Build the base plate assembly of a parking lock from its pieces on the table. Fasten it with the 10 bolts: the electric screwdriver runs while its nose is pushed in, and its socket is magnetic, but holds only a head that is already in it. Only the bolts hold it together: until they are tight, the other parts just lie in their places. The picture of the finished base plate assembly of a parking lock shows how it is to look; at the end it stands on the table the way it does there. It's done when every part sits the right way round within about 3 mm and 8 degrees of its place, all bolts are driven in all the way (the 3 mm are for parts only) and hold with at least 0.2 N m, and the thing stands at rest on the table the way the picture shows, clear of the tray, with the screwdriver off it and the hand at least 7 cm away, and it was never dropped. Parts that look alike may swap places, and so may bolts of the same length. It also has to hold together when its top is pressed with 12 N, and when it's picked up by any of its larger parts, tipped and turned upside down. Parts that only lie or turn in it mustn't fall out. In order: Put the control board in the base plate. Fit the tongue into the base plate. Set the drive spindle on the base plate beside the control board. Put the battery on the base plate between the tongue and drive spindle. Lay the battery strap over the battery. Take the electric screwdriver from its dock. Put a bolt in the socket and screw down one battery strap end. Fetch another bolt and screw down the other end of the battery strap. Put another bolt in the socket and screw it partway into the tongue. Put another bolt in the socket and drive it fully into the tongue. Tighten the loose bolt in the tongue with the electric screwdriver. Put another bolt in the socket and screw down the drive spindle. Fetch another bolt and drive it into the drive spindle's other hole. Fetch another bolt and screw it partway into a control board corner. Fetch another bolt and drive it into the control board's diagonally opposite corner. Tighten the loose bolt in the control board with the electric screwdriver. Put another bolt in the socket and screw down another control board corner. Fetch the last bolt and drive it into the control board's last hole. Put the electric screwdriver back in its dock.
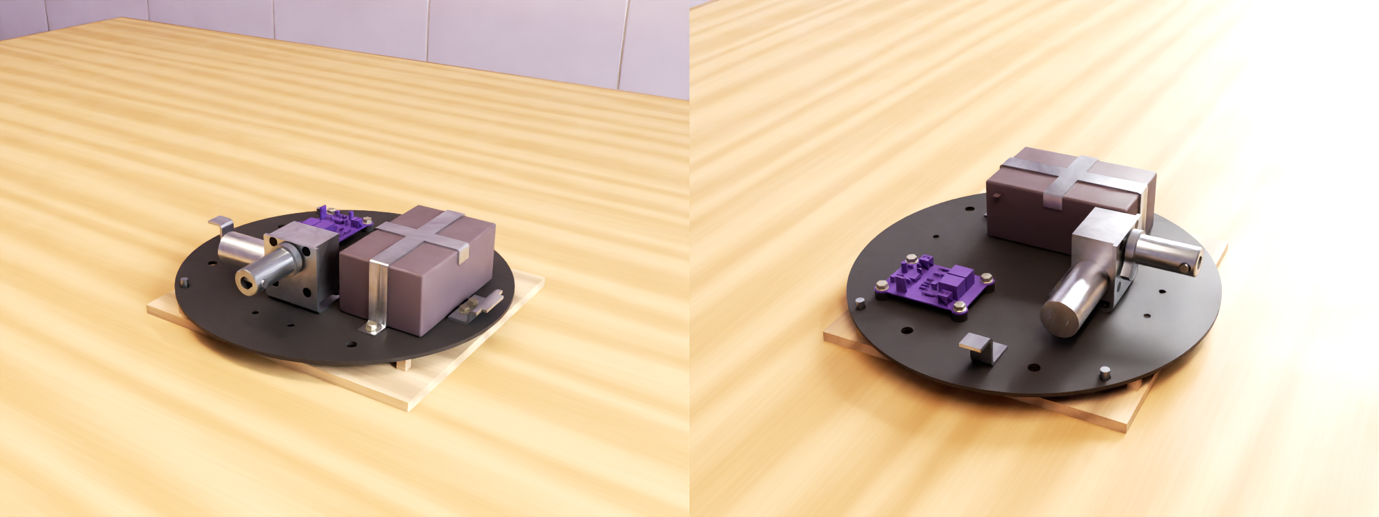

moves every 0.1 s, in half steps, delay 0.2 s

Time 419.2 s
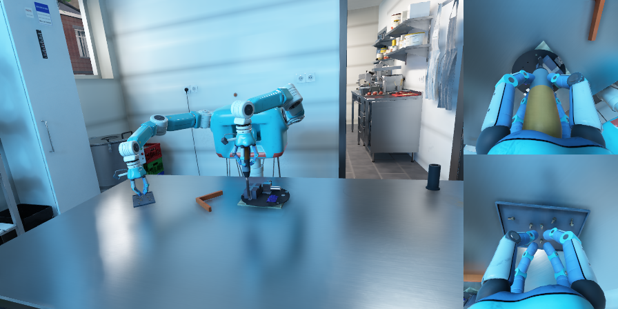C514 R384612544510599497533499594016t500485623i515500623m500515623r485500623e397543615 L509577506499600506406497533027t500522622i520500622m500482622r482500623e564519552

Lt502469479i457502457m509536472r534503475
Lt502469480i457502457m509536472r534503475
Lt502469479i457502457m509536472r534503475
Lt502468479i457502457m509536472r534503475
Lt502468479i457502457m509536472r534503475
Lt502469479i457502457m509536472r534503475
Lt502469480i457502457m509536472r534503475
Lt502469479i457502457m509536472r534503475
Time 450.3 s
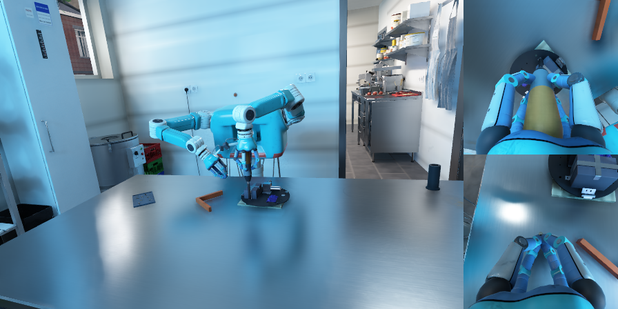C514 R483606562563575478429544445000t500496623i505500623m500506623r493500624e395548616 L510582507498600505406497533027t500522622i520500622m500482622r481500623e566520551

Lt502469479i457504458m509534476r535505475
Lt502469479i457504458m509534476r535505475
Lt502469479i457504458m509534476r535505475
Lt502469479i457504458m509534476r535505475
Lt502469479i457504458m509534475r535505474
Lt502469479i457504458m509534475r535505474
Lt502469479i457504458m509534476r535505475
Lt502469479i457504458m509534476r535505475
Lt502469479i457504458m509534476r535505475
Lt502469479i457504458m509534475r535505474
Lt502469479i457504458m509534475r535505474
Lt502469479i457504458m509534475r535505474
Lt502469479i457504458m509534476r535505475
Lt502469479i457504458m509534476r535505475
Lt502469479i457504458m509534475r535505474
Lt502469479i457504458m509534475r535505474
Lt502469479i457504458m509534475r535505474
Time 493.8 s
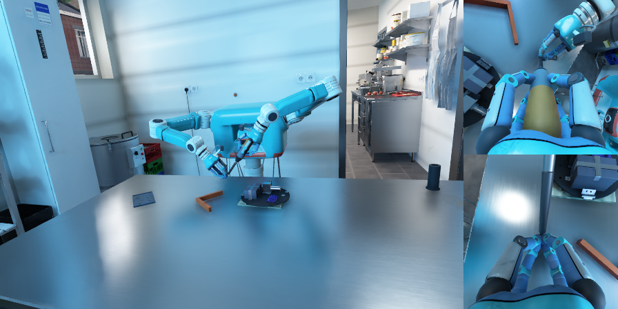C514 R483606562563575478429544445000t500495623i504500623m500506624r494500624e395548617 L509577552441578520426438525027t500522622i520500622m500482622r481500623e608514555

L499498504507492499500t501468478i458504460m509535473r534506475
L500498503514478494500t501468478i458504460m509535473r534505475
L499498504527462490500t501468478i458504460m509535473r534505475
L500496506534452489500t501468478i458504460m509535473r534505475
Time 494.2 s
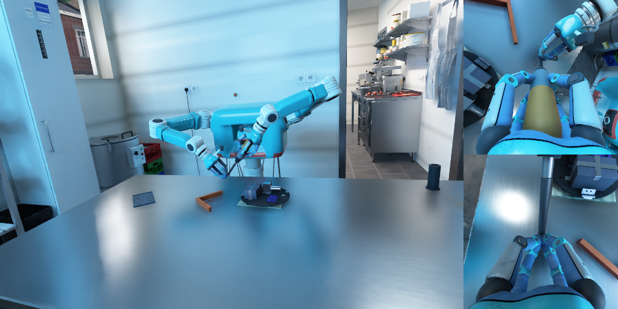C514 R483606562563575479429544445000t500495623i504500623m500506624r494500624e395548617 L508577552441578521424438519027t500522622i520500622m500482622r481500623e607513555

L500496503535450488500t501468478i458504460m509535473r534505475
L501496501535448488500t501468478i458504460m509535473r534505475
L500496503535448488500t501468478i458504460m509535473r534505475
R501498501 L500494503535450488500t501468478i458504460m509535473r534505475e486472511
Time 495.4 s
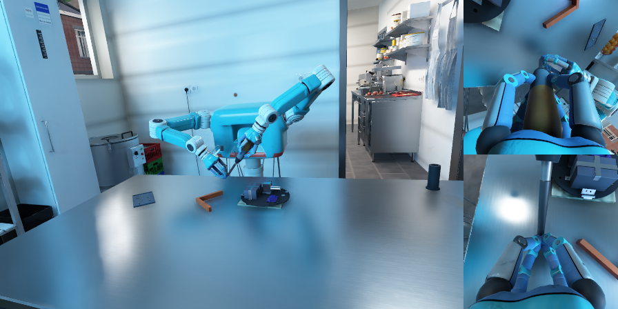C514 R484606561563575478429544445000t500495623i505500624m500506624r494500624e395548616 L508578553441579518437469429027t500522622i520500622m500482622r481500622e603504558

L501496501460556514500t501468478i458504460m509535473r534505475
L501496501462554515500t501468478i458504460m509535473r534505475
L501496501462554515500t501468478i458504460m509535473r534505475
L501496501460554514500t501468478i458504460m509535473r534505475e506518492
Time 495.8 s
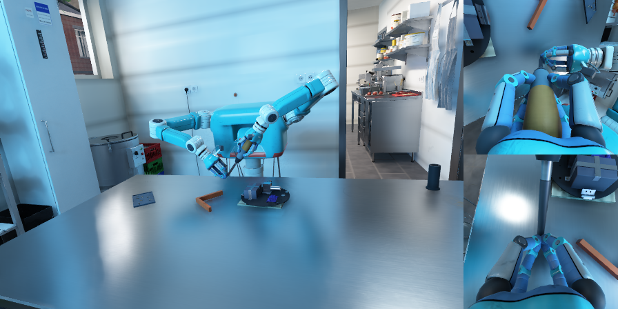C514 R484606561563575478429544445000t500495623i505500624m500506624r494500624e395548616 L508578553441579519421449467027t500522622i520500622m500482622r481500622e606510556

R499498501 L501496501460554514500t501468478i458504460m509535473r534505475
R497498503 L500496500462554515500t501468478i458504460m509535473r534505475
R496500504 L500496500463554514500t501468478i458504460m509535473r534505475
R496502504 L500494500460554514500t501468478i458504460m509535473r534505475
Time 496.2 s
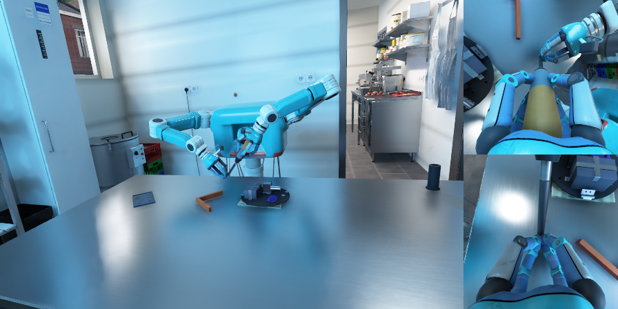C514 R483606562563575478429544445000t500495623i505500624m500506624r494500624e395548617 L508578553441578520426438524027t500522622i520500622m500482622r481500622e608515554

R494504506 L501494501460556514500t501468478i458504460m509535473r534505475
R491508506 L503494500463552514500t501468478i458504460m509535473r534505475e504516496
R490510504 L503494500467548512500t501468478i458504460m509535473r534505475
R484510507 L501494501476534510500t501468478i458504460m509535473r534505475
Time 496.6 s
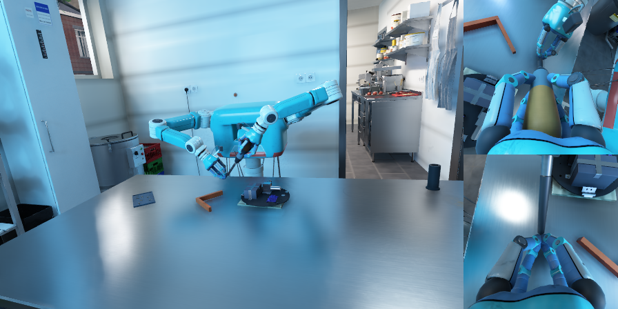C514 R482607562563575478429544445000t500495623i504500623m500506624r494500624e394549618 L508578552442579522447443563027t500522622i520500622m500482622r481500622e609519553

R479508510 L500496503487516504500t501468478i458504460m509535473r534505475
R474502511 Lt501468478i458504460m509535473r534505475
R472500511 Lt501468478i458504460m509535473r534505475
R476498510 Lt501468478i458504460m509535473r534505475
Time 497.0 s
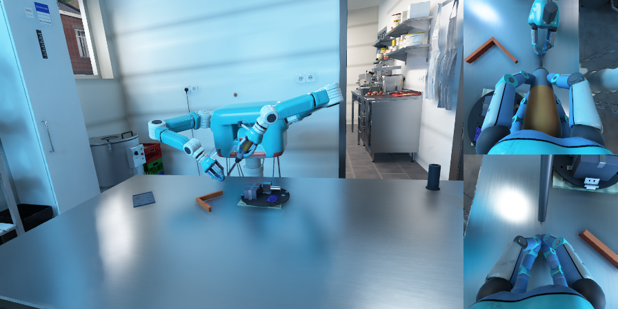C514 R478610563563575478429544445000t500495623i504500623m500506624r494500624e392550621 L508578552442579522465452580027t500522622i520500622m500482622r481500622e609521552

Lt501468478i458504460m509535473r534505475
Lt501468478i458504460m509535473r534505475
R501498501 Lt501468478i458504460m509535473r534505475
Lt501468478i458504460m509535473r534505475
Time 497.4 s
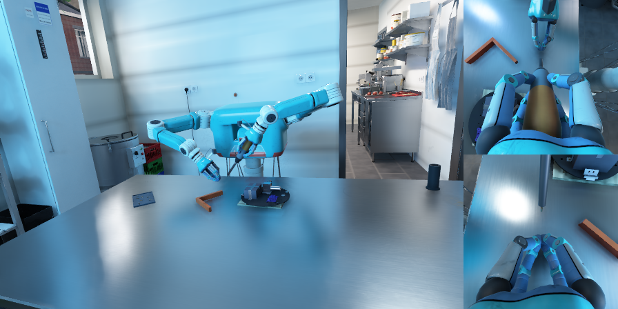C514 R474610565563575478429544445000t500495623i504500623m500506624r494500624e390550624 L508578552442579522465452580027t500522622i520500622m500482622r481500622e609521552

Lt501468478i458504460m509535473r534505475
Lt501468478i458504460m509535473r534505475
Lt501468478i458504460m509535473r534505475
Lt501468478i458504460m509535473r534505475
Lt501468478i458504460m509535473r534505475
Lt501468478i458504460m509535473r535505475
Lt501468478i458504460m509535473r535505475
Lt501468478i458504460m509535473r535505475
Lt501468478i458504460m509535473r535505475
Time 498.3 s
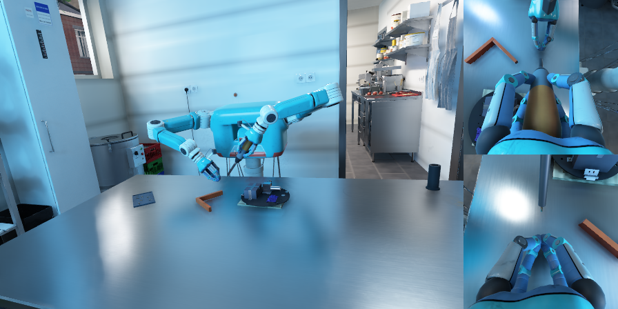C514 R474610565563575478429544445000t500495623i504500623m500506624r494500624e390550624 L508578552442579522465452580027t500522622i520500622m500482622r481500623e609521552

Lt501468478i458504460m509535473r535505475
Lt501468478i458504460m509535473r535505475
Lt501468478i458504460m509535473r535505475
Lt501468478i458504461m509535473r535505475
Lt501468478i458504461m509535473r535505475
Lt501468478i458504461m509535473r535505475
Lt501468478i458504461m509535473r535505475
Lt501468478i458504461m509535473r535505475
Lt501468478i458504461m509535473r535505475
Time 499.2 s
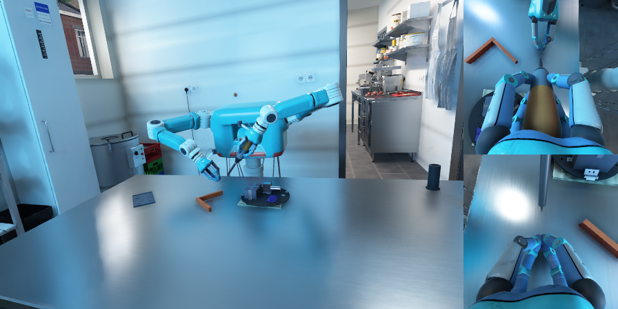C514 R474610565563575478429544445000t500495623i504500623m500506624r494500624e390550624 L508578552442579522465452580027t500522622i520500622m500482622r481500623e609521552

Lt501468478i458504461m509535473r535505475
Lt501468478i458504461m509535473r535505475
Lt501468478i458504461m509535473r535505475
Lt501468478i458504461m509535473r535505475
Lt501468478i458504461m509535473r535505475
Lt501468478i458504461m509535473r535505475
Lt501468478i458504461m509535473r535505475
Lt501468478i458504461m509535473r535505475
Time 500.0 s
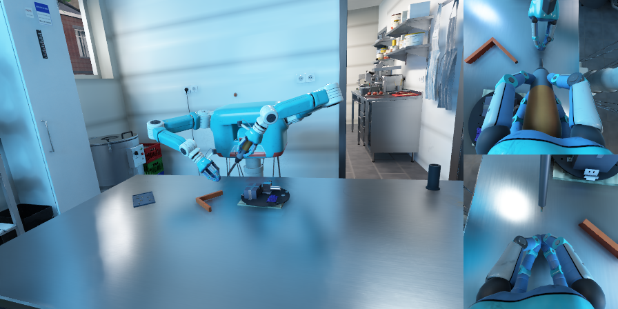C514 R474610565563575478429544445000t500495623i504500623m500506624r494500624e390550624 L508578552442579522465452580027t500522622i520500622m500482622r481500623e609521552

Lt501468478i458504461m509535473r535505475
Lt501468478i458504461m509535473r535505475
Lt501468478i458504461m509535473r535505475
Lt501468478i458504461m509535473r535505475
Lt501468478i458504461m509535473r535505475
Lt501468478i458504461m509535473r535505475
Lt501468478i458504461m509535473r535505475
Lt501468478i458504461m509535473r535505475
Lt501468478i458504461m509535473r535505475
Lt501468478i458504461m509535473r535505475
Lt501468478i458504461m509535473r535505475
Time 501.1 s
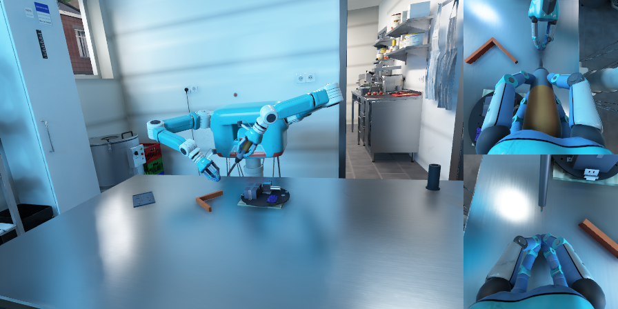C514 R474610565563575478429544445000t500495623i504500623m500506624r494500624e390550624 L508578552442579522465452580027t500522622i520500622m500482622r481500623e609521552

Lt501468478i458504461m509535473r535505475
R499496501t500513492i480500486 L503494500t501468478i458504461m509535473r535505475
R489492503503504500500t500508494i487500490m500484489r516500489 L507484496500498497500t501468478i458504461m509535473r535505475
R476488504508512500500t500498499i500500497m500498496r502500496 L509472489500494494500t501468478i458504461m509535473r535505475
R460490502521530499500t500491500i509500499m500507498r493500498 L502458476500482483500t501468478i458504461m509535473r535505475
R446492497535548496500t500491500i510500500m500508499r492500499 L490452462499472470500t501468478i458504461m509535473r535505475
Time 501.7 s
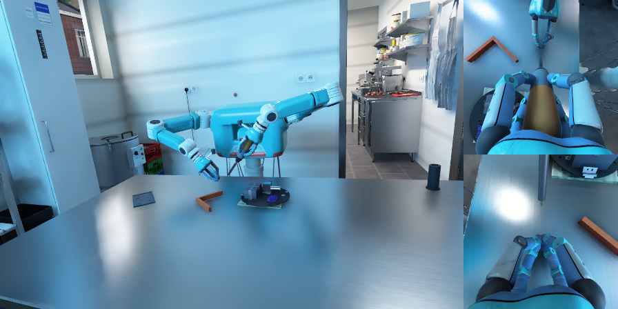C514 R472609565562575478427546450000t500494623i505500623m500507624r493500624e389549625 L509575550444580521462452579027t500522622i520500622m500482622r481500623e610519553

R438494491544562496500t500493501i508500501m500506500 L482456453498466463500t501468478i458504461m509535473r535505475
R436496489550570496500r496500501 L481462446498460460500t501468478i458504461m509535473r535505475
R434494487550572496500e497464508 L484470443498458460500t501468478i458504461m509535473r535505475e408454512
R432494488548572495500 L482482445496460459500t501468478i458504461m509535473r535505475
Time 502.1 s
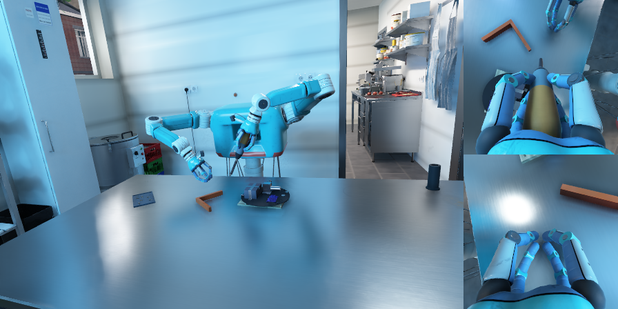C514 R459608563554581477417556502015t500486623i514500623m500514623r486500623e387543629 L507567540463592508432467566027t500522622i520500622m500482622r481500623e596509554

R432494488547574496500 L482490445498460458500t501468478i458504461m509535473r535505475
R432494488545576498500 L484496446498462460500t501468478i458504461m509535473r535505475
R432494488542578498500 L489512457497470469500t501468478i458504461m509535473r535505475
R434494487540578498500 L496528473499478479500t501468478i458504461m509535472r535505475
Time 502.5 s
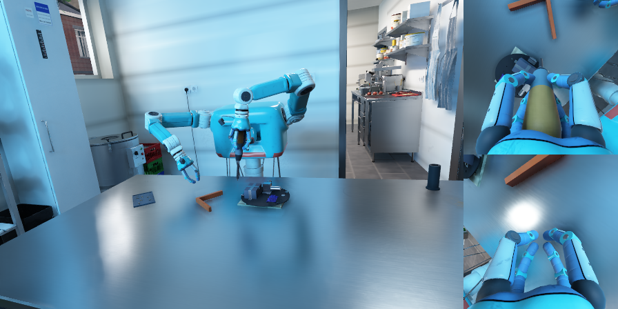C514 R441608559543588480443543570016t500485623i514500623m500514623r485500623e386537630 L503566526495600500408495540027t500522622i520500622m500482622r481500622e574505556

R434494487537580498500 L503536486499488490500t501468478i458504461m509535472r535505475
R432496488535580499500e507476496 L506532494t501468478i458504461m509535472r535505475
R432496491533582499500 L506526503t501468478i458504461m509535473r535505475
R435494488531582500500 L504518501t501468478i458504461m509535473r535505475
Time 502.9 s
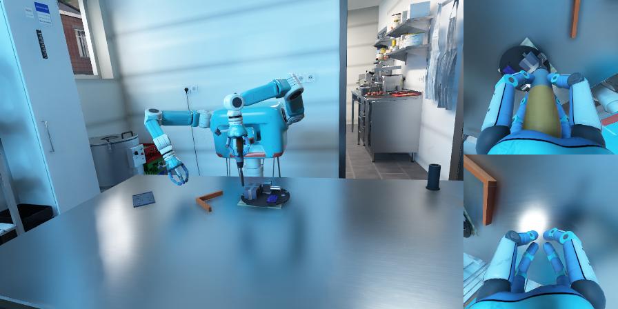C514 R426608555533593483497519598016t500485623i514500623m500514623r485500623e387533630 L504574523502600499405502532027t500522622i520500622m500482622r481500622e567509556

R434494487530582499500 L503506500t501468478i458504461m509535472r535505475
R432494485527584502500 Lt501468478i458504461m509535472r535505475
R434496487524584502500 Lt501468478i458504461m509535472r535505475
R434496487521586502500 L501494504t501468478i458504461m509535472r535505475
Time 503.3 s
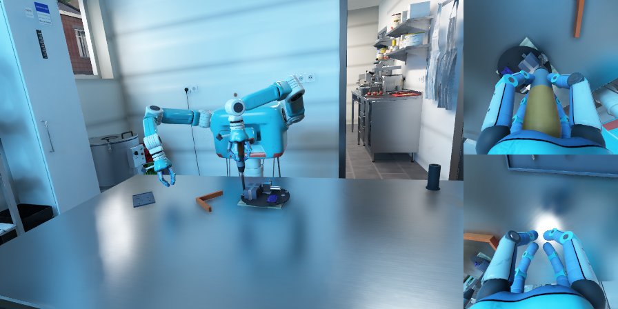C514 R410607552523596486557499582016t500485623i514500623m500514623r485500623e389530628 L504576522502600499405502532027t500522622i520500622m500482622r481500622e567510555

R432498485520586503500e517490478 Lt501468478i458504461m509535472r535505475
R432496485518586504500 Lt501468478i458504461m509535472r535505475
R432494485517586506500 Lt501468478i458504461m509535472r535505475
R434496487516584504500 Lt501468478i458504461m509535472r535505475
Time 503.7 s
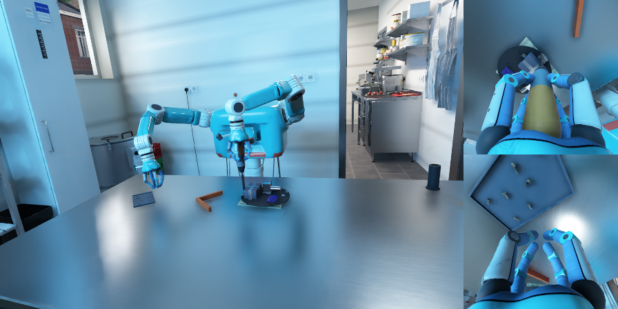C514 R396607549513598488592492538016t500485623i514500623m500514623r485500623e393528623 L504576523501600499405502532027t500522622i520500622m500482622r481500622e567510555

R445504490513570504500 Lt501468478i458504461m509535472r535505475
R459514495510552504500 Lt501468478i458504461m509535472r535505475
R477520500506530503500 Lt501468478i458504461m509535472r535505475
R491520503501512501500 Lt501468478i458504461m509535472r535505475
